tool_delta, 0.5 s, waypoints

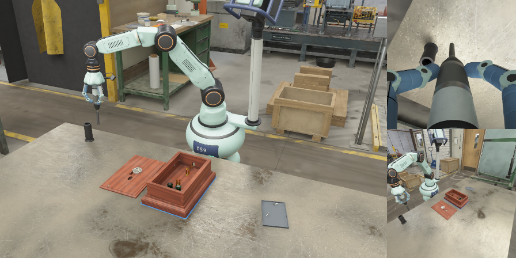R -474 660 1597, -3 100 -6, -25 -6 -97, 29, tips 0 -24 144, 22 13 145, -16 9 143. Base. Camera 907, 1 45 89, 100 -2 0

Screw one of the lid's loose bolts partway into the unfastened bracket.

R676550530503502463485t500515493i477483486m518492490 B500500500
